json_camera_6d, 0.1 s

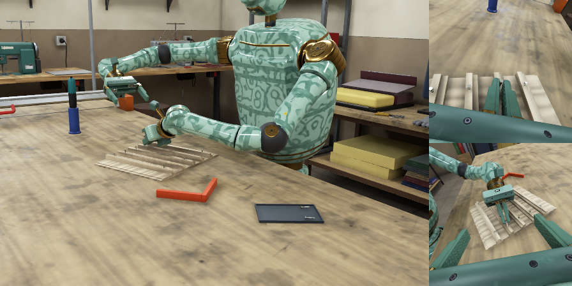R -299 -158 1588, 53 59 -61, -81 14 -57, 110. L -229 -7 1515, -57 31 76, 75 -16 64, 6. Base. Camera 439, 2 -96 -26
{"right": {"position": [-0.299, -0.158, 1.588], "rotation": [0.250, -0.794, -0.554, -0.813, 0.139, -0.566], "gripper": 0.110}, "left": {"position": [-0.229, -0.007, 1.515], "rotation": [-0.316, -0.938, 0.141, 0.755, -0.159, 0.636], "gripper": 0.006}, "base": [0.000, 0.000, 0.000]}

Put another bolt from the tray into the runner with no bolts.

{"right": {"position": [-0.299, -0.158, 1.588], "rotation": [0.250, -0.794, -0.554, -0.813, 0.139, -0.566], "gripper": 0.110}, "left": {"position": [-0.229, -0.005, 1.516], "rotation": [-0.315, -0.939, 0.141, 0.755, -0.158, 0.636], "gripper": 0.000}, "base": [0.000, 0.000, 0.000]}
